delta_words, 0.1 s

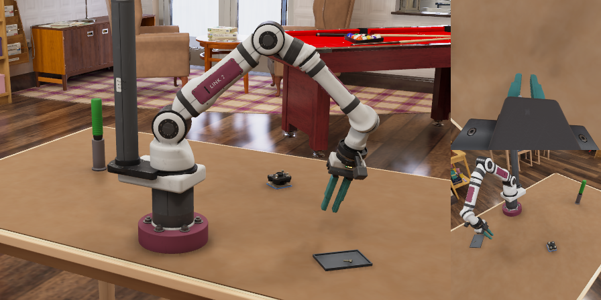R 259 612 1594, -23 94 24, 97 22 9, 16. Camera 701, 0 28 96, 100 -1 0

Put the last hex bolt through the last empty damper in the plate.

R right 6 down 3 near 21 tipnear 2 ccw 9 tipright 4
